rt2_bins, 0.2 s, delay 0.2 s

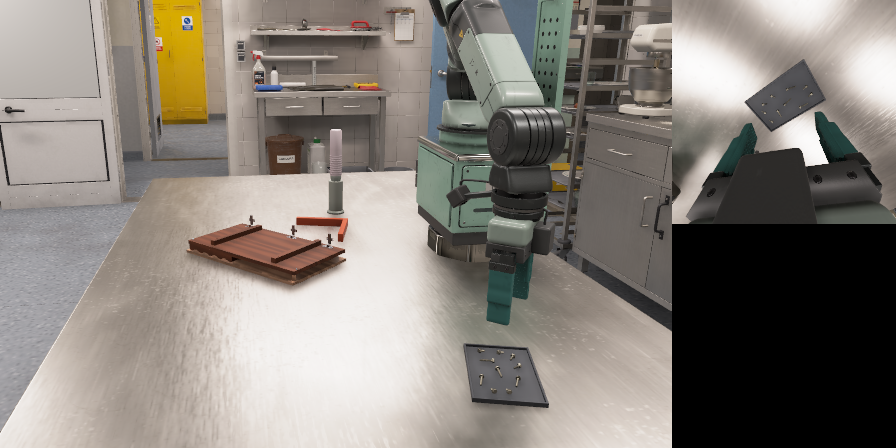R 161 521 111, 0 0 -100, 65 76 0, 84. Camera 513 1210 443, -16 -94 -29, -99 16 0

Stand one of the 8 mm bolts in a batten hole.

0 129 125 127 130 130 155 194
